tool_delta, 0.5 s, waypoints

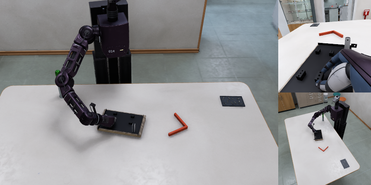R -153 1270 1203, 15 71 69, 98 0 -22, 8, tips 12 25 104, 13 54 105, 6 37 56, -8 35 50, -18 34 45. Base. Camera 1328, 0 66 75, 100 -1 0

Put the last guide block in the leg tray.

R491500507499500500492t500505499i501495499m500500500r500500500l500500500 B500500500
